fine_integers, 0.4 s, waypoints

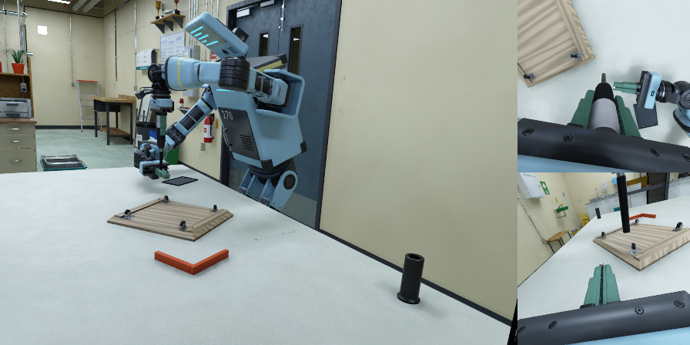R 452 89 78, -17 97 -16, 99 17 0, 2. L 492 142 261, -1 1 -100, 0 -100 -1, 31. Base. Camera 966 1506 419, -55 -81 -20, -83 55 6
45184,8919,7797,-11886,-14138,-10116,157,49163,14153,26107,-31335,40,132,3119,0,0,0

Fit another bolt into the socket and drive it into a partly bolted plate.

45184,8921,7724,-11884,-14151,-10104,20,45945,9934,26420,-31396,55,174,35,-10,4,1
